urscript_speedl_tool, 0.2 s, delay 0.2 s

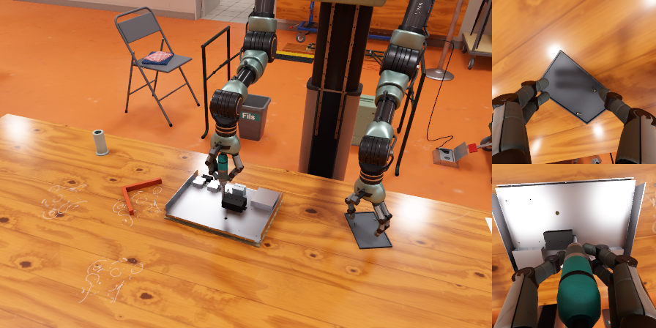R -54 704 957, -5 100 -2, -92 -3 38, 18, tips 0 -18 145, 12 20 146, -12 15 145. L 356 779 839, 7 100 -7, -65 10 75, 75, tips 0 47 145, 12 -45 147, -12 -46 147. Base. Camera 827, 1 57 82, 100 -2 0

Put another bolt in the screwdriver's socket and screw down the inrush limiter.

speedl(in_tool([0.003, 0.001, 0.002, 0.00, 0.00, 0.00]), a=5) # right
rq_move(248) # right
set_thumb([0.000, 0.000, 0.000]) # right
set_index([0.000, 0.000, 0.000]) # right
set_middle([0.000, 0.000, 0.000]) # right
speedl(in_tool([0.000, 0.000, 0.000, 0.00, 0.00, 0.00]), a=5) # left
rq_move(102) # left
set_thumb([0.000, 0.000, 0.000]) # left
set_index([0.000, 0.000, 0.000]) # left
set_middle([0.000, 0.000, 0.000]) # left
set_base([0.000, 0.000, 0.00])
